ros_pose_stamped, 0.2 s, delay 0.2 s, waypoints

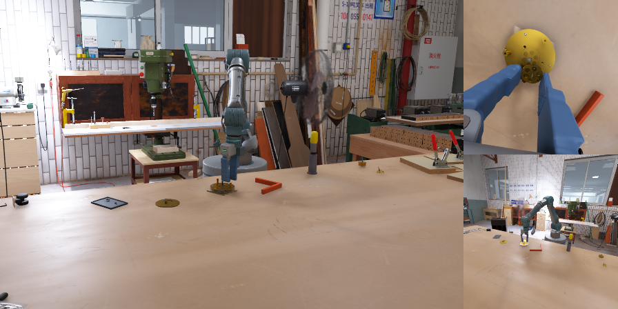R 489 -234 57, -5 0 -100, -52 86 3, 35. Base. Camera 2068 -943 534, -89 40 -22, 41 91 1
pose: {position: {x: 0.4892, y: -0.2336, z: 0.0569}, orientation: {x: 0.269, y: -0.963, z: -0.008, w: 0.024}}
gripper: {position: 0.0354}
base: {forward: 0.0000, left: 0.0000, turn_left: 0.000}

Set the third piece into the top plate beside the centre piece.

pose: {position: {x: 0.4903, y: -0.2322, z: 0.0422}, orientation: {x: 0.269, y: -0.963, z: -0.008, w: 0.024}}
gripper: {position: 0.0274}
base: {forward: 0.0000, left: 0.0006, turn_left: 0.000}
